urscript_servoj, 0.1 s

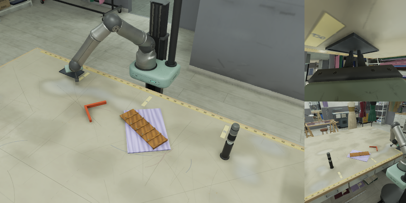R joints 10 46 -30 108 -45 43 -50, 355 -410 21, -45 -62 -64, 81 -58 0, 12. Torso joints 405. Base. Camera 1447 736 1030, -69 -33 -65, -47 88 5
servoj([0.1670, 0.8008, -0.5311, 1.8863, -0.7798, 0.7483, -0.8735])
rq_move(227)
set_torso([0.405])
set_base([0.000, 0.000, 0.0000])

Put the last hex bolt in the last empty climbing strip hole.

servoj([0.1684, 0.8079, -0.5312, 1.8872, -0.7815, 0.7413, -0.8691])
